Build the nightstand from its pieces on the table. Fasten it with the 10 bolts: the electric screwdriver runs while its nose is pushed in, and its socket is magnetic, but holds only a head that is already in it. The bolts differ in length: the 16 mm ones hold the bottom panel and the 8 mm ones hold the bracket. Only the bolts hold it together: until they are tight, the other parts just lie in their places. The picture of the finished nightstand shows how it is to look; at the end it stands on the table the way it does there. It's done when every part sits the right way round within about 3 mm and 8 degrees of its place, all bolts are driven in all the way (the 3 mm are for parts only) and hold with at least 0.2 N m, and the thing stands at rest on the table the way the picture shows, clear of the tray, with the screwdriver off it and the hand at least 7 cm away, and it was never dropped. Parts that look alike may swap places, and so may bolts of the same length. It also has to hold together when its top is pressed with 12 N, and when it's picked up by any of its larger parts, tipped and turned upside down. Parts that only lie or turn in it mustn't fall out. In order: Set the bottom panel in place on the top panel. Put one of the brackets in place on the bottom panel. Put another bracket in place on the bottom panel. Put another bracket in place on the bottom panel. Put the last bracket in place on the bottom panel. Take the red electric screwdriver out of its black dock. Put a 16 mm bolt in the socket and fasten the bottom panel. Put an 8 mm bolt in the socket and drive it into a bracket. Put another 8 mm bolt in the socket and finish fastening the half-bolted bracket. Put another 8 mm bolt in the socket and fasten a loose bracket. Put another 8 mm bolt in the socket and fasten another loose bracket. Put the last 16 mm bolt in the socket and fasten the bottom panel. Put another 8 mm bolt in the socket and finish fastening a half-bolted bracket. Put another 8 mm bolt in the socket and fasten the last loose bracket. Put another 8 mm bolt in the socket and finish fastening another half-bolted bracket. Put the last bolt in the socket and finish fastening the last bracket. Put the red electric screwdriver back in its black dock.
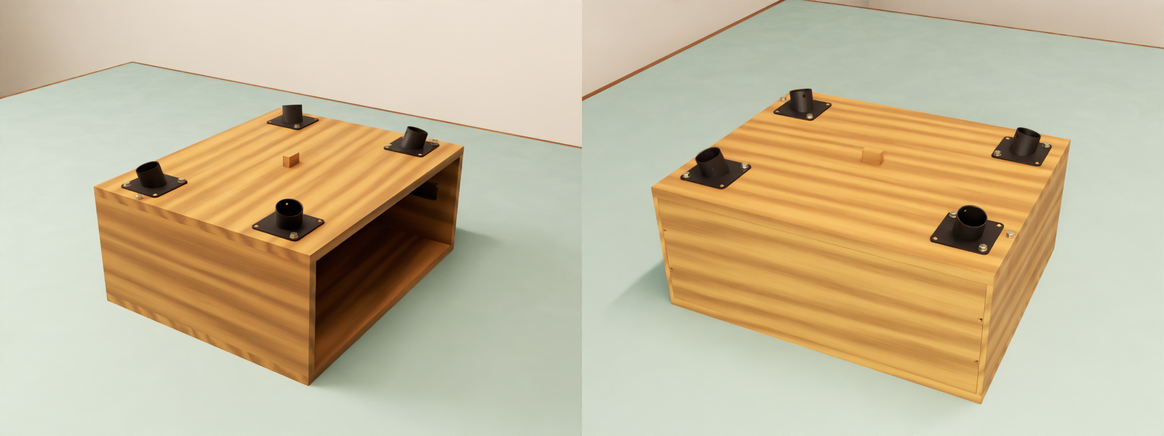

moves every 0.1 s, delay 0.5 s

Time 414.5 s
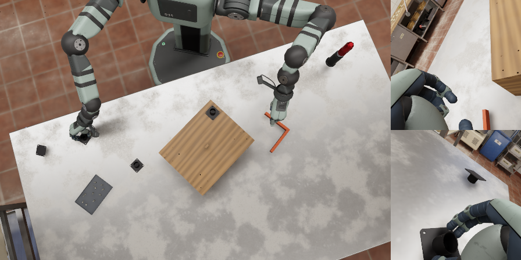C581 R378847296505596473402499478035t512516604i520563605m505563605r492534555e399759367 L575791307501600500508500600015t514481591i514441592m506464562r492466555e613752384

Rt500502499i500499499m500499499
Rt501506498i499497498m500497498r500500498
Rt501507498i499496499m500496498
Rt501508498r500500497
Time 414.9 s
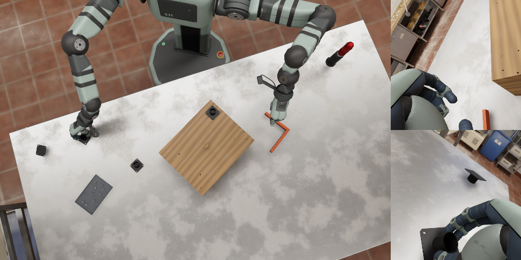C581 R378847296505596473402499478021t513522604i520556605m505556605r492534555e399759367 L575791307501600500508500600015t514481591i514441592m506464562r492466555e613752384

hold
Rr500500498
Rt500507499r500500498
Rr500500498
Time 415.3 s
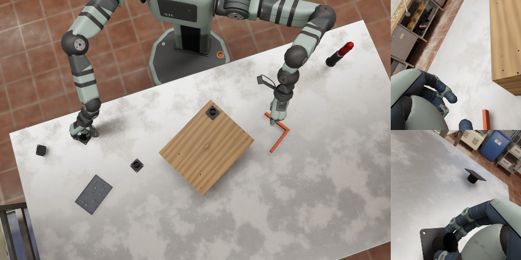C581 R378848296505596473402499478019t513523604i520554605m506554605r492534554e399759367 L575791307501600500508500600015t514481591i514441592m506464562r492466555e613752384

Rr500500498
Rr500500498
Rr500501498
hold
hold
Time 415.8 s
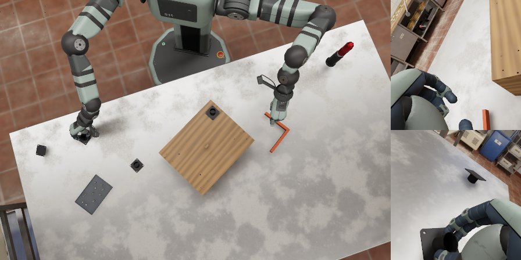C581 R378847296505596473402499478018t513523604i520554606m506554605r492534551e399759367 L575791307501600500508500600015t514481591i514441592m506464562r492466555e613752384

Rr500501499
hold
Rr500501499
hold
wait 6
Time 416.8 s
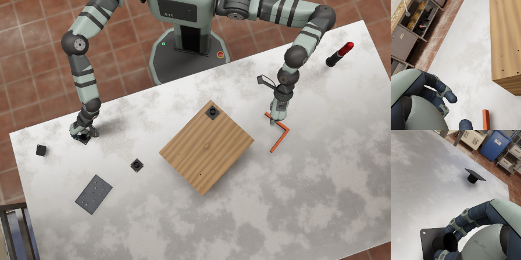C581 R378847296505596473402499478018t513523604i520554606m505554605r492536547e399759367 L575791307501600500508500600015t514481591i514441592m506464562r492466555e613752384

hold
hold
Rm499497499
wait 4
R499498501
R499497501
R500494501
R500488501
R500479501
R501470501500498500500
R504463500500496500500
R508457499500494500500
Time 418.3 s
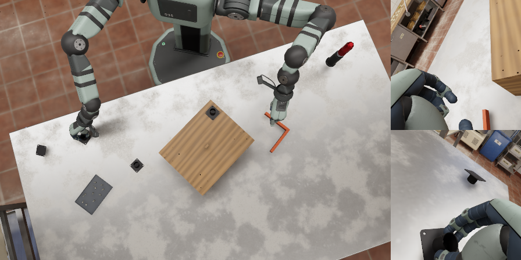C581 R378847296505596473402499478018t512523604i520554606m505554605r492536547e399758367 L575791307501600500508500600015t514481591i514441592m506464562r492466555e613752384

R512454499500491500500
R514452499500489500500e494472515
R517453498500488499500
R521458496500487499500
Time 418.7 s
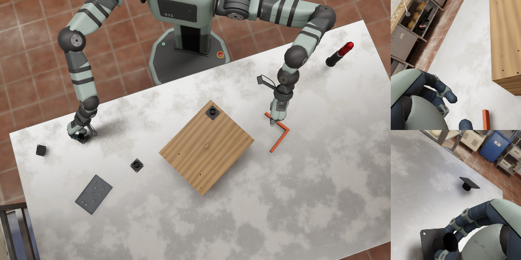C581 R378841296505596473402499478018t512523604i520554606m505554605r492536547e398752368 L575791307501600500508500600015t514481591i514441592m506464562r492466555e613752384

R528467494500486500500
R537478491500484500500
R544488490500482500500t500507498
R548495490500481500500
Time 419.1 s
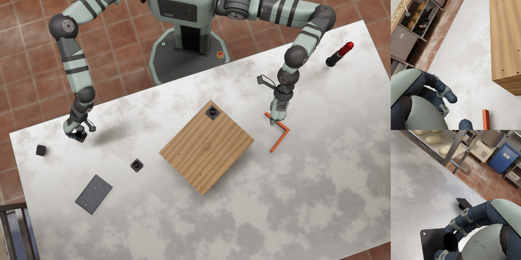C581 R383820295509596474406499465018t512523604i520554606m505554605r492536547e396740374 L576791307501600500508500600015t514481591i514441592m506464562r492466555e613752384

R550498490500481500500i500495498
R550499489500481499500
R550500489500482499500m501498500
R550500489500482500500i499496499e517506487
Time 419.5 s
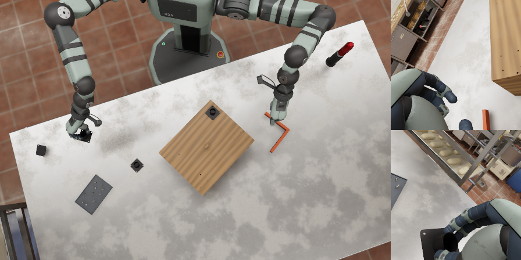C581 R396806292514596476416499446018t512523604i520554606m505554605r492536547e397731377 L575791307501600500508500600015t514481591i514441592m506464562r492466555e613752384

R551500489500481500500
R550499489500481499500t501507498m500497499
R549498489500481499500
R550499490500481500500t502507499
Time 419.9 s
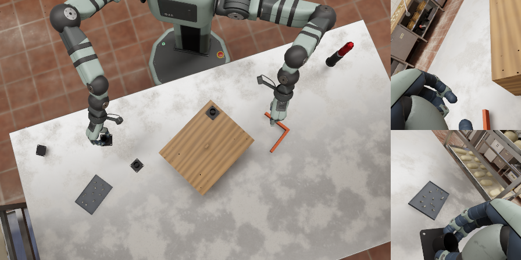C581 R417804287520596481434499425018t512523604i520553605m505554605r492536547e403730374 L576791307501600500508500600015t514481591i514441592m506464562r492466555e613752384

R551499491500481500500
R552499490500482499500
R549498490500484499500t501507498
R544499491500486500500
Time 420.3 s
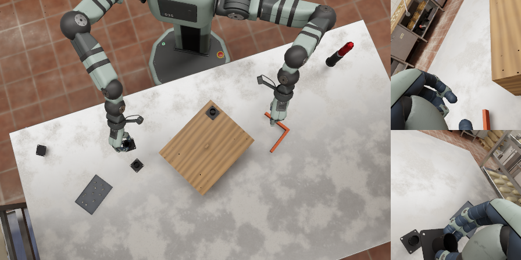C581 R439805282525596488457500410018t512523604i520553605m506555606r492536547e411731369 L576791307501600500508500600015t514481591i514441592m506464562r492466555e613752384

R535499494499489500500
R524500497499493499500
R513499499
R504499500500499500500
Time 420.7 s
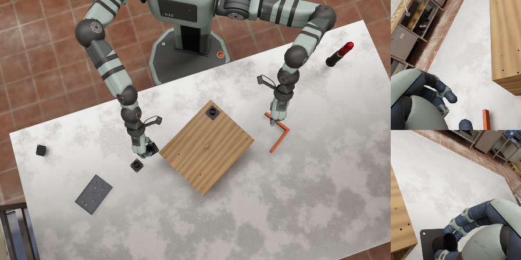C581 R462804277527596496484501401018t512523604i520553605m506554606r492536547e423734363 L576791307501600500508500600015t514481591i514441592m506464562r492466555e613752384

hold
hold
hold
hold
